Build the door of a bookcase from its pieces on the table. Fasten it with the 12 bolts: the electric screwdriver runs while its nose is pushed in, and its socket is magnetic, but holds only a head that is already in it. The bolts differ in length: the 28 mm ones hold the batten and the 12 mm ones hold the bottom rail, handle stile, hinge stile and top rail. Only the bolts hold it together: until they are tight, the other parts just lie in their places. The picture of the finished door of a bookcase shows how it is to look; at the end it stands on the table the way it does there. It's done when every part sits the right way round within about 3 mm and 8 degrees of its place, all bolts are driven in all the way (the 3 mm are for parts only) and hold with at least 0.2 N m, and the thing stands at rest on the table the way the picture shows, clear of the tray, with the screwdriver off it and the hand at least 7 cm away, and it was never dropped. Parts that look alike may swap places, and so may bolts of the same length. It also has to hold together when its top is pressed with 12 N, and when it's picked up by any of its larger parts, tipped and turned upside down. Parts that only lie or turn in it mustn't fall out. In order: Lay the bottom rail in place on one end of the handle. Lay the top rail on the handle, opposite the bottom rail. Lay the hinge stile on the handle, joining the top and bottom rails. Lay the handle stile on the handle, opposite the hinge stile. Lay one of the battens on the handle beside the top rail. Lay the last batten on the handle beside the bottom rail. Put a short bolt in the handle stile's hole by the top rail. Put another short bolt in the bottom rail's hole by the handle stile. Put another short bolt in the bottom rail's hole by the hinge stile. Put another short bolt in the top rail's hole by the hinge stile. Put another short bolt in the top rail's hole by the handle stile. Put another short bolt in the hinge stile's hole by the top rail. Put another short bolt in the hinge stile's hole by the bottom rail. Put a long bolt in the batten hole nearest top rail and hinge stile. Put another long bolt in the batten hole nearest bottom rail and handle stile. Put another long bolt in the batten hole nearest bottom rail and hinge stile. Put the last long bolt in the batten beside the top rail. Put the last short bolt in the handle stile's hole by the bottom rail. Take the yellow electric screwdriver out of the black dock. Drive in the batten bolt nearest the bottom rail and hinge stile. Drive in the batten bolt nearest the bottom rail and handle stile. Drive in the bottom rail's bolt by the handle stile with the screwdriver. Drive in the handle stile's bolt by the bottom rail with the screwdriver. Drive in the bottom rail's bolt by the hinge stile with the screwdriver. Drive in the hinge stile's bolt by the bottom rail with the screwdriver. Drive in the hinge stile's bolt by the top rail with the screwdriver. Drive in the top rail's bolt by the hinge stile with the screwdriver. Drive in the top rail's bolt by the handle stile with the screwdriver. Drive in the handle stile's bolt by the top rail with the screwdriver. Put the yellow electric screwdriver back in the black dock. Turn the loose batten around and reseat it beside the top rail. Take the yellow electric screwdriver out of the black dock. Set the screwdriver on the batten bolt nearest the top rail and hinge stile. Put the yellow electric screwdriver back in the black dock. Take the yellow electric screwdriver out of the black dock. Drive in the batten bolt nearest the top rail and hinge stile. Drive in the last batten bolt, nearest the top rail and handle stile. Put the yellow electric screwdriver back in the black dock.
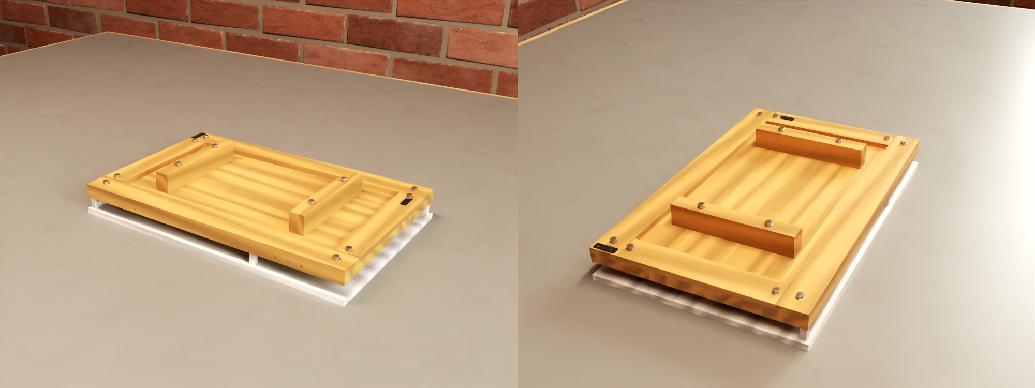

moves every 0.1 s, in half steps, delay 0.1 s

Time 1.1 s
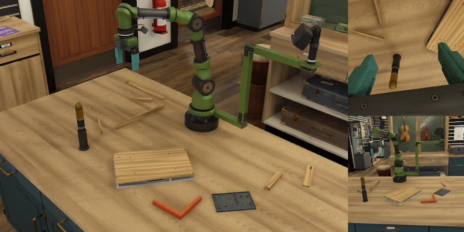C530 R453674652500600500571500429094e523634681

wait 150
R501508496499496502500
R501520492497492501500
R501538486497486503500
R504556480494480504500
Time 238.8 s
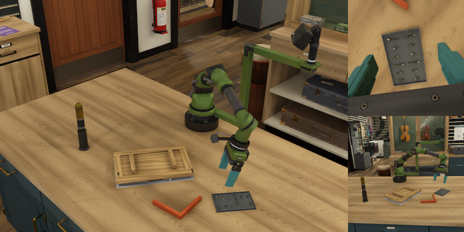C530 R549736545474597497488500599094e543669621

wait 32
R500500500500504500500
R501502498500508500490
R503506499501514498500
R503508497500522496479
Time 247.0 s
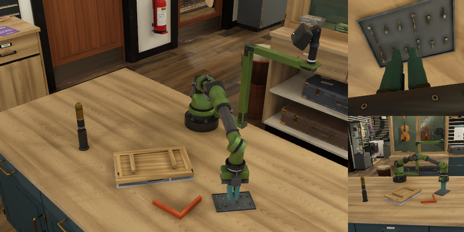C530 R556756539500600500600500504012e542684614

R501532509499506502500
R501530507
R499522502
R500516500
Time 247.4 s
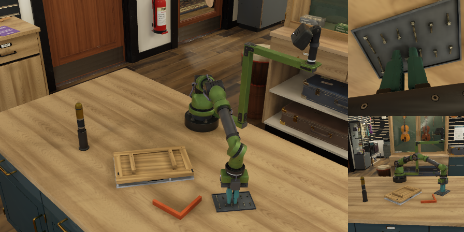C530 R556762540500600500600500501012e542683614

R500512500
R500506500
hold
hold
hold
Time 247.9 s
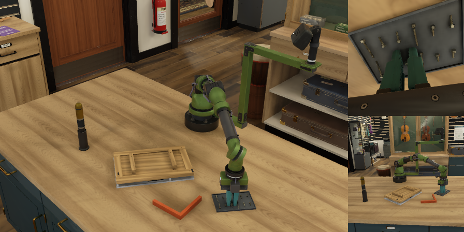C530 R556764540500600500600500501012e542684614

hold
hold
hold
R500502500
R500500500500500500488
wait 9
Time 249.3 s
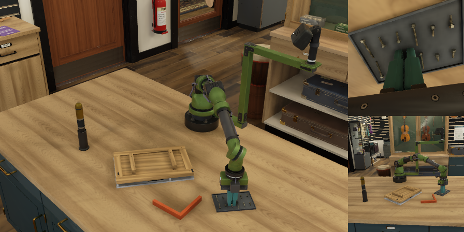C530 R556764540500600500600500501006e542684614

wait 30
R500498500
R500496500
R498490499
R497484501
R491480501502498501500
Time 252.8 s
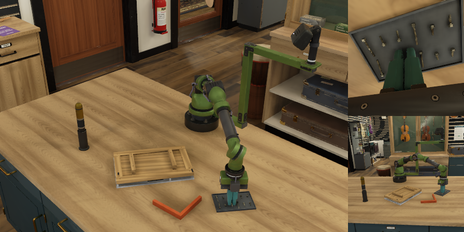C530 R556763540500600500600500501006e542684614

R477480504504492500500
R458480509508486501500
R436484513511480500500
R417488514513476501500
